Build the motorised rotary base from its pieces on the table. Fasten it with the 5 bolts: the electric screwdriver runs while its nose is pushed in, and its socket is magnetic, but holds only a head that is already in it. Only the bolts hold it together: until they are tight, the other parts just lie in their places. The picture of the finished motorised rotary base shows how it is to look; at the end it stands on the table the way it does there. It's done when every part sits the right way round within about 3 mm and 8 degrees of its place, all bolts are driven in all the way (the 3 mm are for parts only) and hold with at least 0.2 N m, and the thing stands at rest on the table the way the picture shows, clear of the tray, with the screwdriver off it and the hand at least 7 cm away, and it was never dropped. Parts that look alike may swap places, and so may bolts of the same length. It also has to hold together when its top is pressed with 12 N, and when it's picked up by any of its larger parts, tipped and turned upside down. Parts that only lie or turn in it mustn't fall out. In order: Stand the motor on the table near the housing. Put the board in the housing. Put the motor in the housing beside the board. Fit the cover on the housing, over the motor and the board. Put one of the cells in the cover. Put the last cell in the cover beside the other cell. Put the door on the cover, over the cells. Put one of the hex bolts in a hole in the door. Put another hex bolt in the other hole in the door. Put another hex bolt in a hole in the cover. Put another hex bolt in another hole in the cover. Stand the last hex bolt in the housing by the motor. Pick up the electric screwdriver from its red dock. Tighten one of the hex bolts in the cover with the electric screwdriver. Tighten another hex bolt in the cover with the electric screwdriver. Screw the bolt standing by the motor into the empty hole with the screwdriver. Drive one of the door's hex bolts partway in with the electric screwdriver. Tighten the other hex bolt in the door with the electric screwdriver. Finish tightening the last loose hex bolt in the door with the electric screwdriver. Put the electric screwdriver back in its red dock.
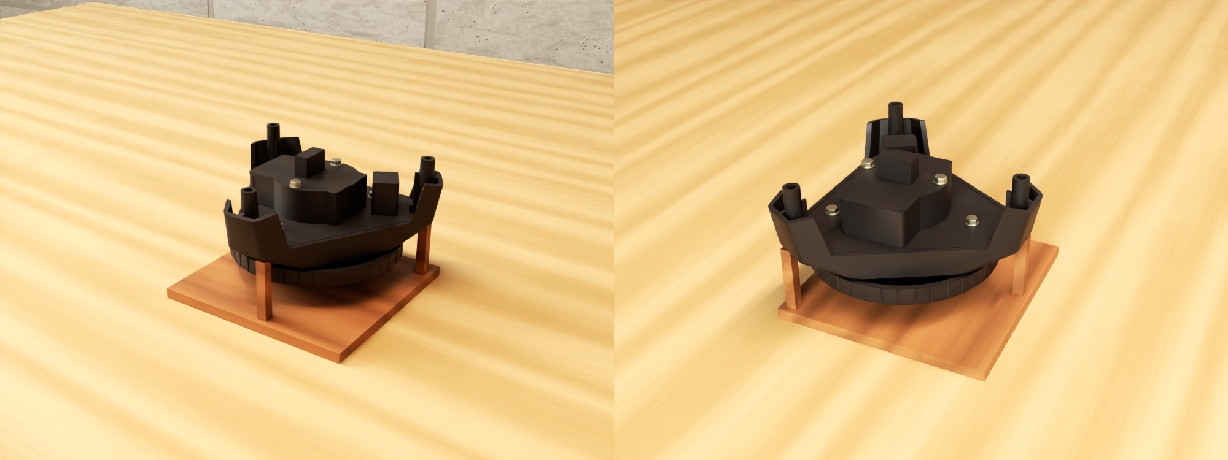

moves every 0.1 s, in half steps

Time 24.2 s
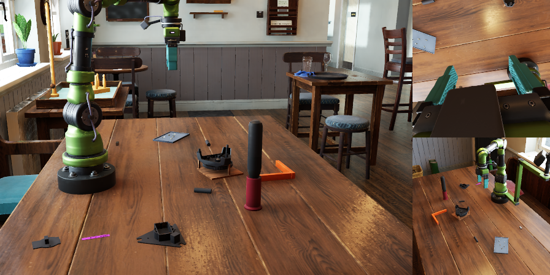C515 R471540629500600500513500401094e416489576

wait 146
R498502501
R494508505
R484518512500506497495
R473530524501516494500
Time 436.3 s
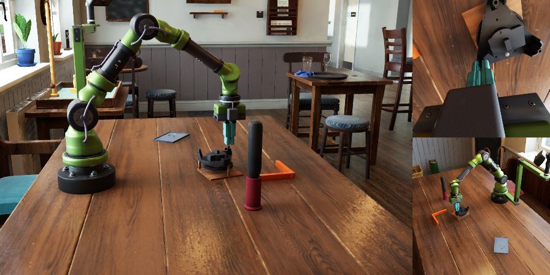C515 R519599609500600499403500477005e456504585

R500492500
hold
R500498500
hold
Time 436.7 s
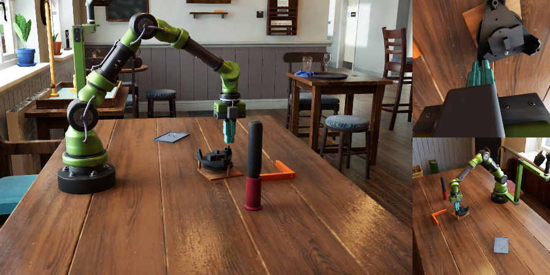C515 R519598609500600499403500477005e455504585

hold
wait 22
R499500498501500502500
R497500492504500502500
R494502482510500503500
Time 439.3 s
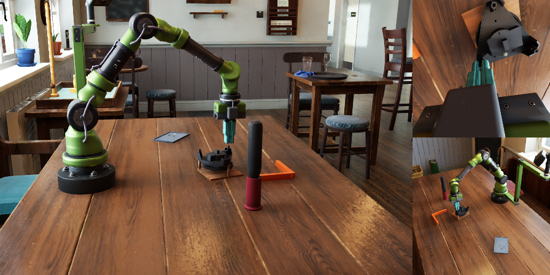C515 R519598608499600502403499477005e455504584

R485500461521500504500
R479500443530500507500
R477506437534500509500
R477512444532500508500
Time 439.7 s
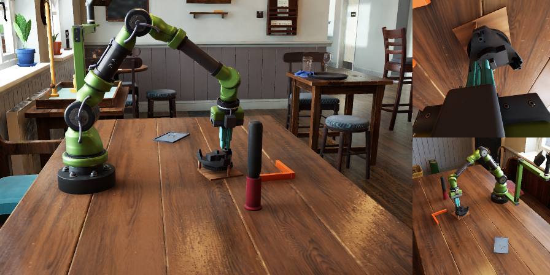C515 R514599596494597524403500477005e453501573

R486514465519500505500
R493514485507500502500
hold
hold
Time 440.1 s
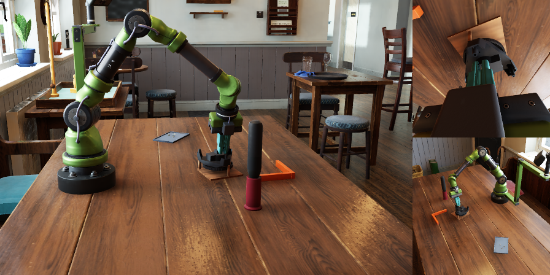C515 R513601593492595530403499477005e454502568

R502500499
hold
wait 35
R499504498
R499508498
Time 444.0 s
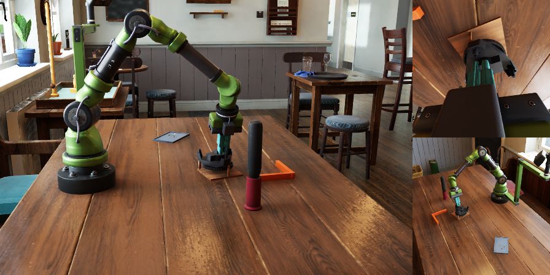C515 R513602592492595529403499477005e454502568

R499508498
R500508500
R502506499
R502504499499500498500
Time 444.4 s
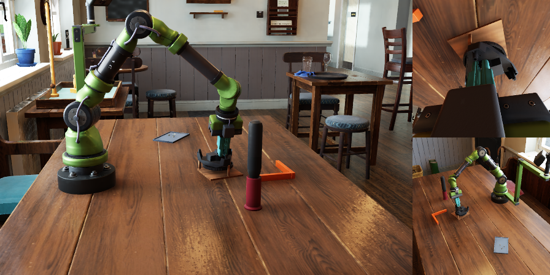C515 R513603592492595529403499477005e455503568

R499502498493500498500
R499500498488500497500
R500498500485500497500
R498498501485500497500
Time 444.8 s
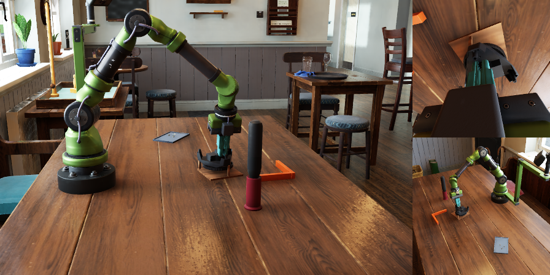C515 R513603592495598520403500477005e454502571

R498498501486500498500
R498500501486500498500
R498500501485500497500
R498498501486500495500
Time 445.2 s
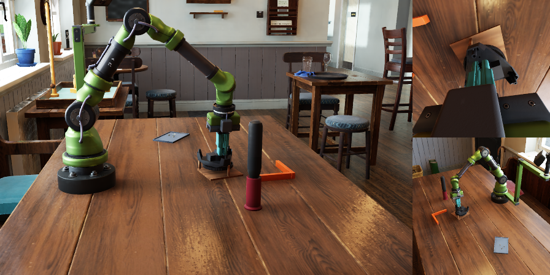C515 R513603592497600509403500477005e452501575

R498498501486500495500
R498498501485500497500
R500500500489500499500
R500502500494500499500
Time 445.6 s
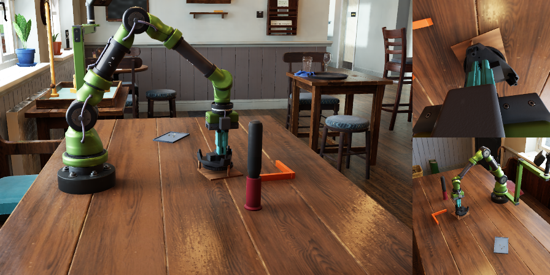C515 R512603592499600501403499477005e451500578

R500504500
R500506500
hold
hold
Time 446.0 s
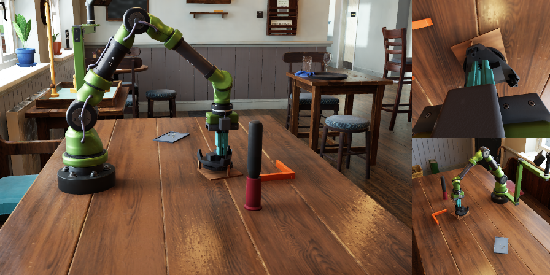C515 R512603592499600500403499477005e451500578

hold
hold
hold
R500504500
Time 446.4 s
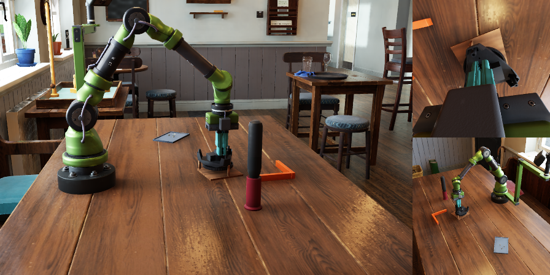C515 R512603592499600500403500477005e451500578

hold
R500504503
hold
R498502501
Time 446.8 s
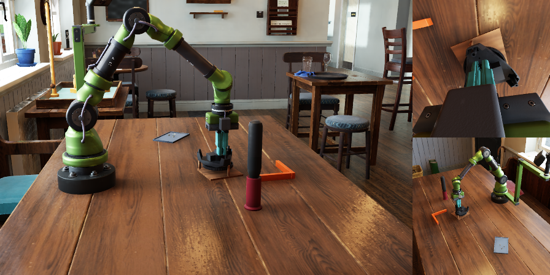C515 R512603592500600500403499477005e451500579

R497502500
R497504500
hold
hold
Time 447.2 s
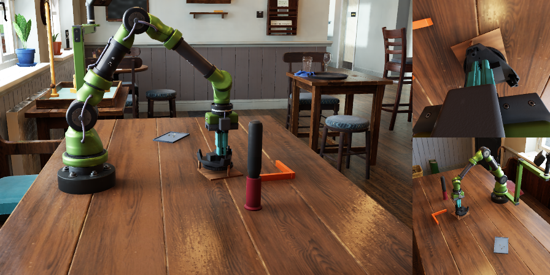C515 R512603592500600500403500477005e451500579

R500504500
hold
hold
hold
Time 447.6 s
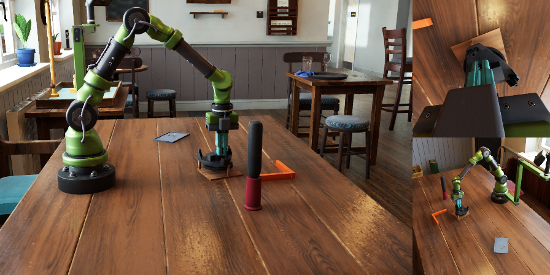C515 R512603592499600500403500477005e451500579

hold
hold
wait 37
R500504500500500500515
R500504500500500500505
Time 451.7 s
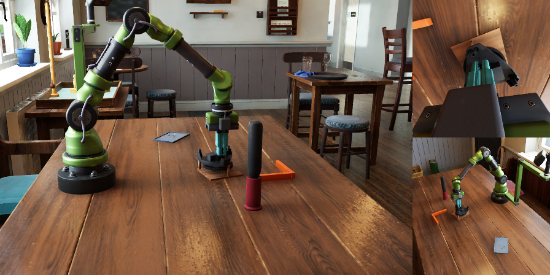C515 R512603592499600500403500477005e451500578

hold
R500500500
hold
hold
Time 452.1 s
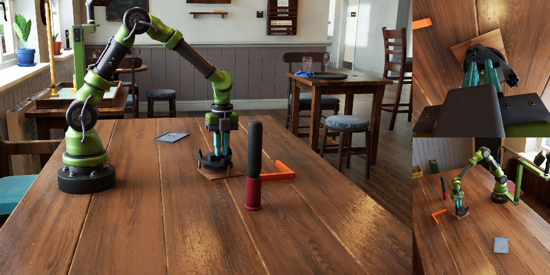C515 R512604592499600500403499477009e451501579

hold
R500500500
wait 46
R500492500
R500480500
R498470504
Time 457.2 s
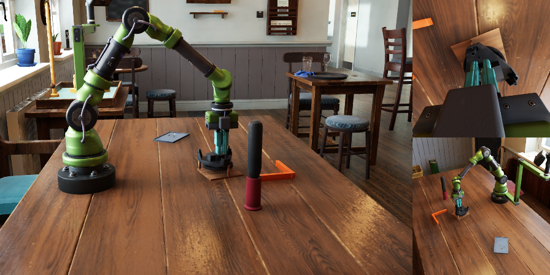C515 R512602592500600500403500477009e450500578

R494464512
R486458534500502500500
R475458557500504500500
R467466576500508500500
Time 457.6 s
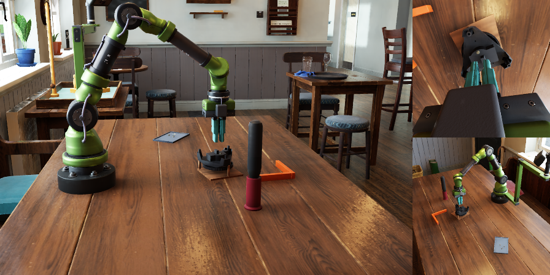C515 R509593599500600500402500478009e445497580

R461476588498512501504
R459486592498512501500
R459494594500512500500
R460498596502512499500
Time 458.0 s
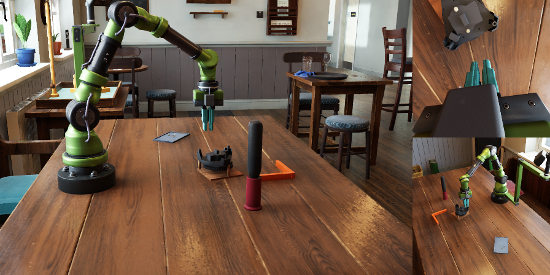C515 R501589619500600499401500487013e441496586

R459500594500512500500
R461500593500512500500
R462500592501512502500
R461502593501510502500
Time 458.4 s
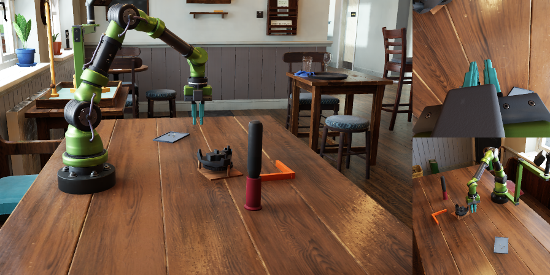C515 R492589640499600499400499496013e440498593

R459502594500510500503
R461500593502512499500
R461500593502512499500e504522542
R462500595500512500500
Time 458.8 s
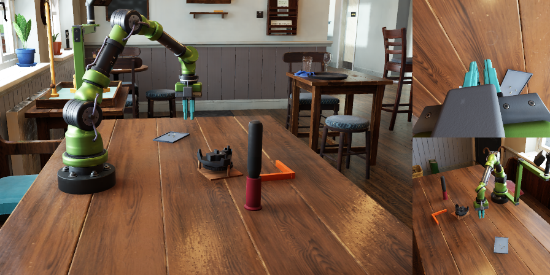C515 R483589661500600499400500505013e440502603

R459500594500512500503
R459502594502512499496
R461506593502512499500
R462516592501512502500
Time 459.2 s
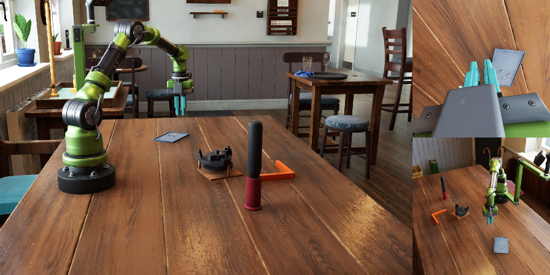C515 R474590682500600499401500514012e440510616

R464530588501510502500
R467548578502508499500
R473564566502508499500
R482572549
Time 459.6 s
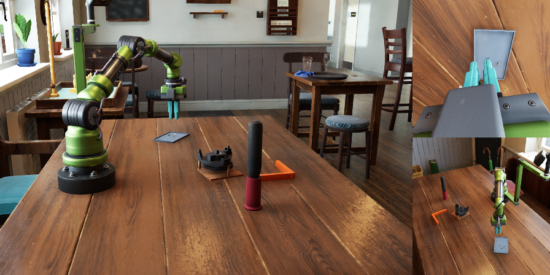C515 R467600700500600499402500522012e439524629

R489572531
R495554516
R499532506
R500514503
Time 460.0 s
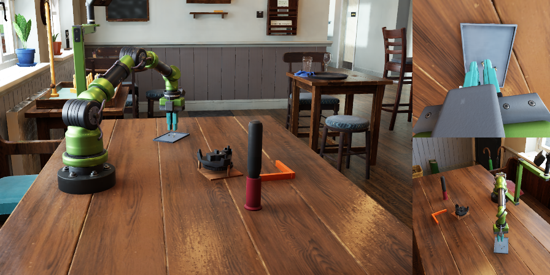C515 R465612704500600500402500522012e439531634

hold
hold
hold
R502500499
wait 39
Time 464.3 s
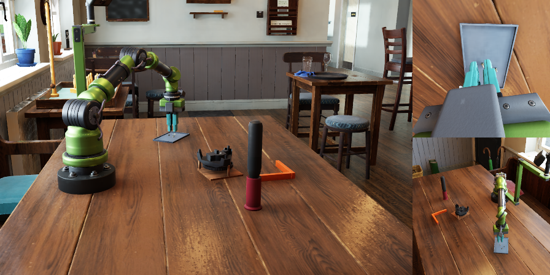C515 R465612704500600500402500522012e439532634

R500510500500502500500
R497522500
R497528500
R499530498
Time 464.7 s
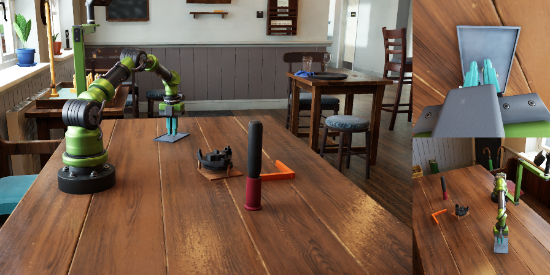C515 R465617704500600500403500523012e439533635

R500524500
R500516500
hold
R500502500
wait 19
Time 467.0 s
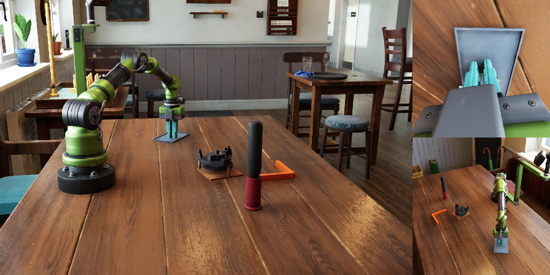C515 R465620704500600500403500523012e439534635

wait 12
R500500500500500500496
hold
hold
hold
R500500500500500500497
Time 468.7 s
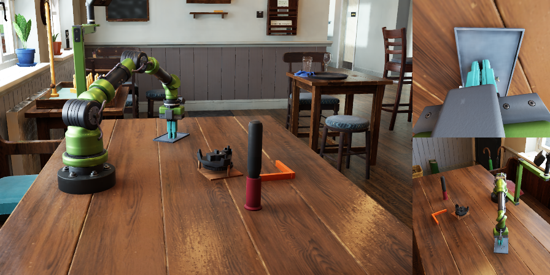C515 R465620704500600500403500523006e439534635

hold
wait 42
R500494500
R500486497
R507482490
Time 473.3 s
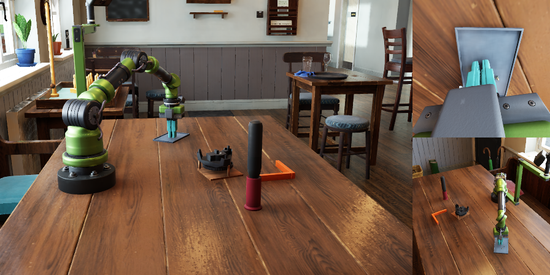C515 R465618704500600500403500523006e439534635

R515484476498500501500
R524484456494496502500
R535484438488492501500e522472473
R544484423486490501500
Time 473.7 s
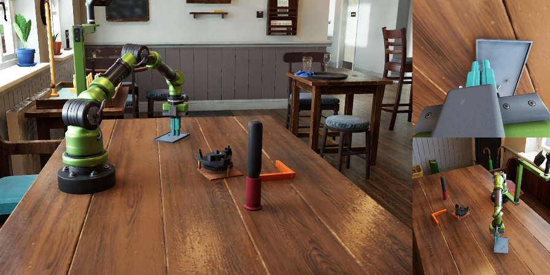C515 R470615695499600496402500520006e442528630

R547482416484488502500
R548482415482488503500
R550482414481488502500
R550482414483488501500
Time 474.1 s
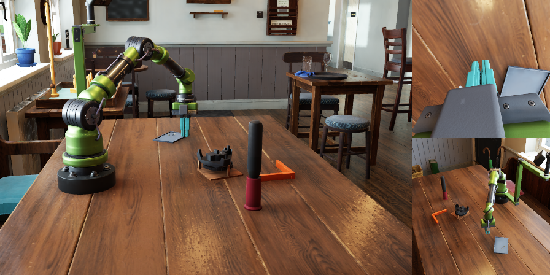C515 R481611676498599483401500511006e446522624

R548482415483490501500
R548482415483490501500
R550482414482488499500
R551482415482488499500
